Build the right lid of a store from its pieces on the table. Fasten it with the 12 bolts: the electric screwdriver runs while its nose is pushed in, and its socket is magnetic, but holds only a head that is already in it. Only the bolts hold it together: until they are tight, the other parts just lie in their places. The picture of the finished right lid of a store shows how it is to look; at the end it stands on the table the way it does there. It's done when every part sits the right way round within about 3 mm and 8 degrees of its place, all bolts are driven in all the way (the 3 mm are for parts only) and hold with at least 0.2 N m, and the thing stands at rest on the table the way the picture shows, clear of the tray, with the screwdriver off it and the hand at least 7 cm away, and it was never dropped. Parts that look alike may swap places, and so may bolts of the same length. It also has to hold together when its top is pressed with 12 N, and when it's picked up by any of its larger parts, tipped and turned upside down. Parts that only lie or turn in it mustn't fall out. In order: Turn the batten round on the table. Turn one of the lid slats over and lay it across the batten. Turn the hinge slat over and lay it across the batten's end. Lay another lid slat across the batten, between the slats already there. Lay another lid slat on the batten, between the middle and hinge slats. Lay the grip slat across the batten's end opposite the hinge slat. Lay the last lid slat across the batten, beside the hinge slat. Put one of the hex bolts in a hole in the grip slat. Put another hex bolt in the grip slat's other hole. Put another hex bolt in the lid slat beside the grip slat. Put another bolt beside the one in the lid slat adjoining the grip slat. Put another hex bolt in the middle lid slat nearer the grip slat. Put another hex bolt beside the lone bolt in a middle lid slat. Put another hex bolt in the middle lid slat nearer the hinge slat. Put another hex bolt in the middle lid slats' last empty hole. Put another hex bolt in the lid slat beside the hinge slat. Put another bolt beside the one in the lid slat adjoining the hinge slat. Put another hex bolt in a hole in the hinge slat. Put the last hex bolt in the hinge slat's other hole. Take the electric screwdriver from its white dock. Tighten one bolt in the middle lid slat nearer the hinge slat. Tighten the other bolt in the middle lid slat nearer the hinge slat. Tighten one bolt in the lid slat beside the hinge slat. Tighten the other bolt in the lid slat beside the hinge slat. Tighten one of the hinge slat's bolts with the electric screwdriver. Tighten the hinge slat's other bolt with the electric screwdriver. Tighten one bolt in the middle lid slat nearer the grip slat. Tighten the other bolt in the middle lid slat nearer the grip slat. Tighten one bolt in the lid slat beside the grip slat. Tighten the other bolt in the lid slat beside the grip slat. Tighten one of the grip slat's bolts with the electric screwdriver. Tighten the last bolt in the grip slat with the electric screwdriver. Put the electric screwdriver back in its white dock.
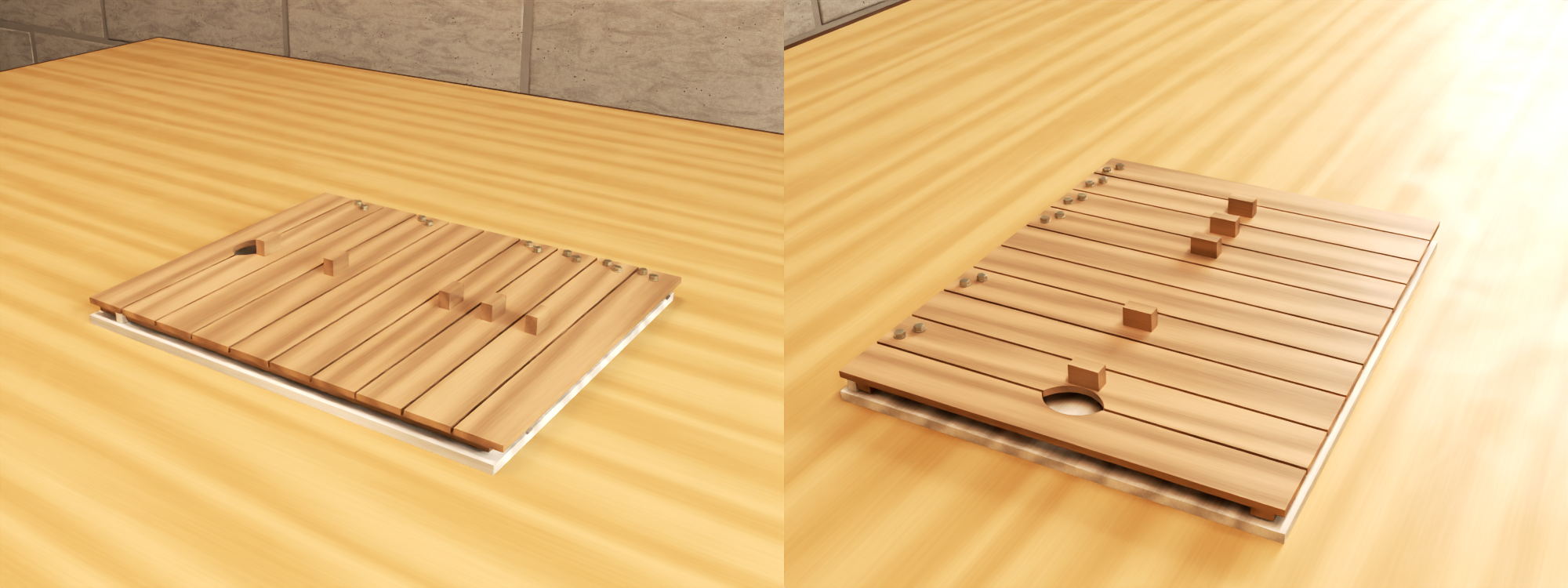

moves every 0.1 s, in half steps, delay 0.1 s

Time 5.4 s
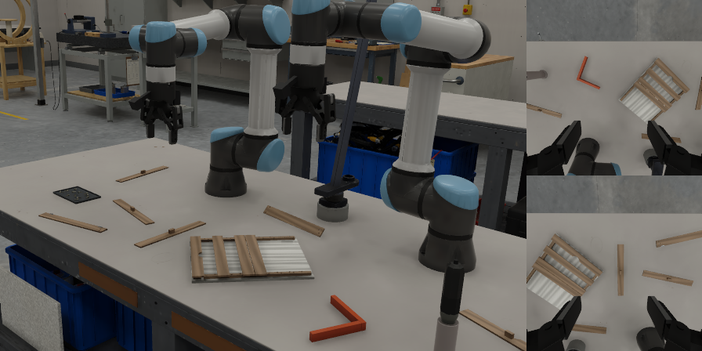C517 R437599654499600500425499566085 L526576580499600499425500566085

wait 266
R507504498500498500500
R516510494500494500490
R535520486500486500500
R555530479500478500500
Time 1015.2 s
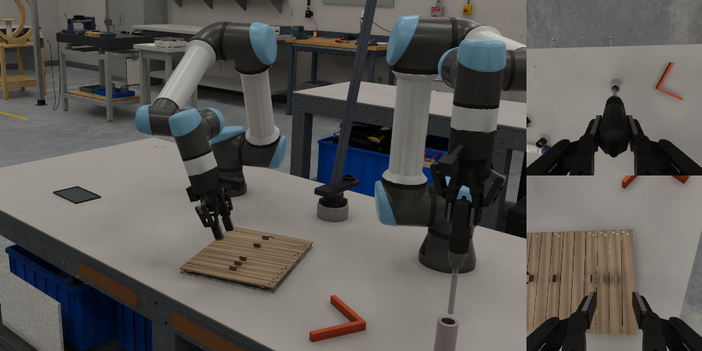C517 R482643605534594492462506408050 L594594509500600497426502567034

hold
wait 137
L500498500500498500500
R495494505 L500502500
R487486511 L500506500
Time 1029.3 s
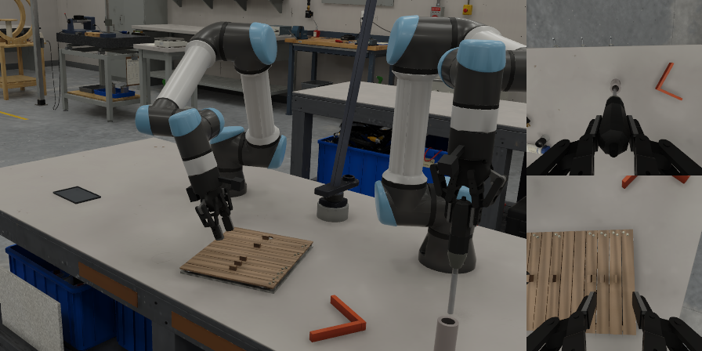C517 R482643606534594493462506408050 L594594509500600497426502567034

R477474519 L499514502
R468464527 L499520502
R461458531 L498528499500498500500
R458454535 L498536499
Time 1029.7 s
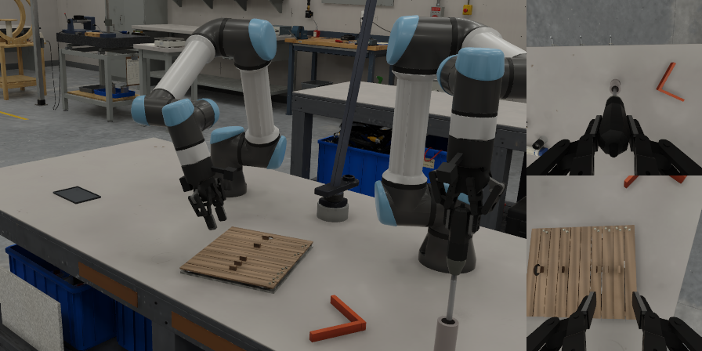C517 R475636611534594492462506408050 L594599509500600497425502566034

R457452538 L499546502
R457450538 L501550502
R457452537 L502554501
R457452537 L500558500
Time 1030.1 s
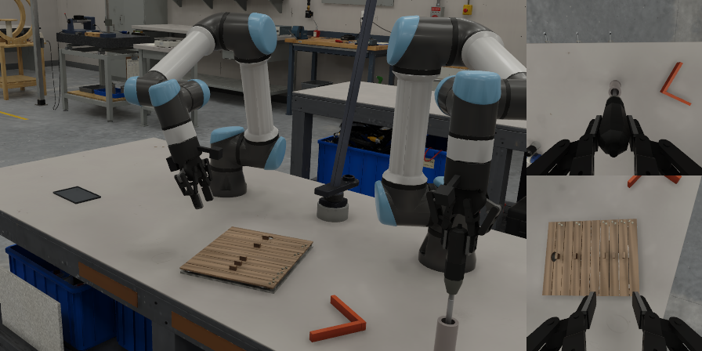C517 R467626619534594492462506408050 L594609509500600497425502566034

R460456533 L499554502
R463458530 L499546502
R474470522 L500532500
R482482514 L500524500
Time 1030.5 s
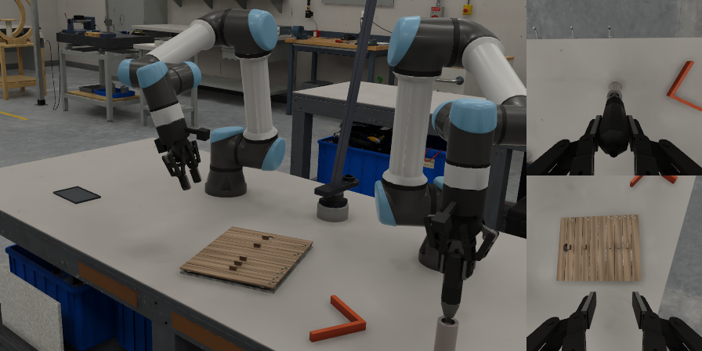C517 R459616626534594492462506408050 L594621509500600497425502566034

R492494506 L500516500
L500510500
L501504498
L501502498
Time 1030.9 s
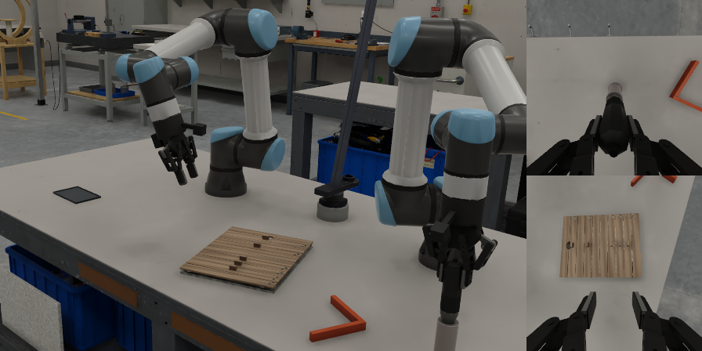C517 R458616627534594493462506408050 L594624509500600497425502566034

L500500500
hold
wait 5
L500500500500500500520
hold
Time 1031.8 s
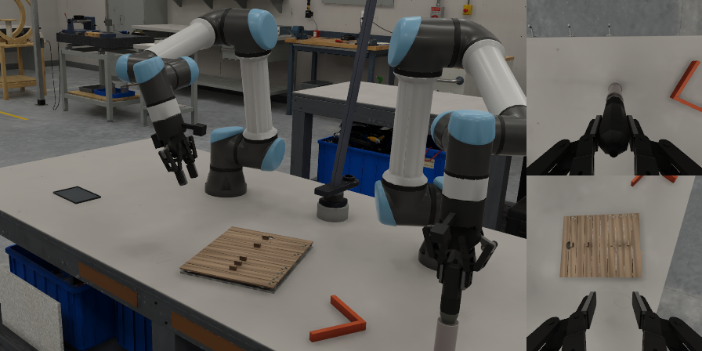C517 R458616627534594493462506408050 L594624509500600497425502566034

hold
hold
hold
L500494500
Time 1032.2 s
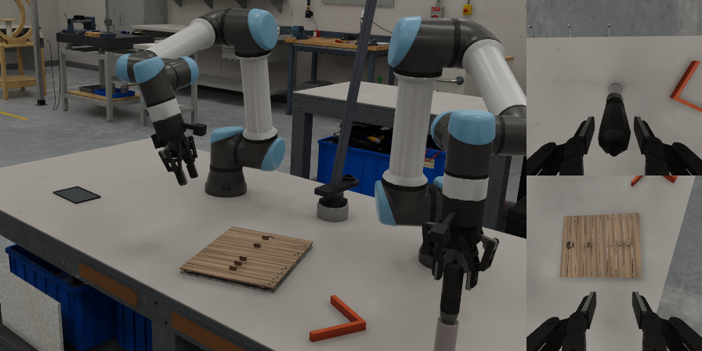C517 R458616627534594493462506408050 L594624509500600497425502566055

L500484500
L500470500
L500458500
L500444500
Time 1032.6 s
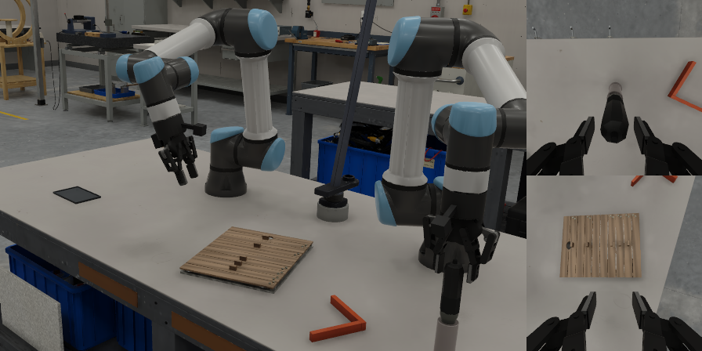C517 R458616627534594493462506408050 L594618509500600496425502566055

L500436500
L502434501
L502440501
L500454500
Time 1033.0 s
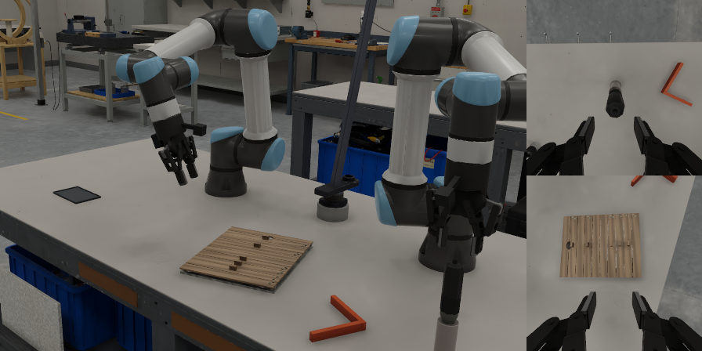C517 R458616627534594493462506408050 L594604509500600496425503566055

L500472500
L500488500
hold
hold
